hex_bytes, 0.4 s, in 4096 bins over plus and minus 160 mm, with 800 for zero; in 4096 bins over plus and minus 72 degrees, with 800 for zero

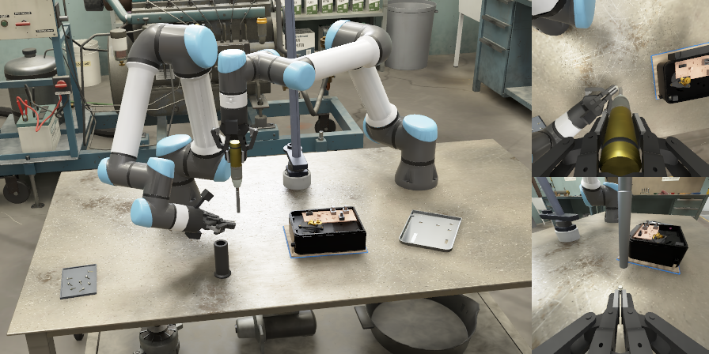R -140 975 1748, 81 40 43, 47 1 -88, 2. L -105 756 1764, 0 100 -1, 99 0 -12, 37. Camera 1045, -1 43 90, 100 3 0

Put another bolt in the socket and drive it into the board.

83D80C87B800800800FFB801800800800800800AE2
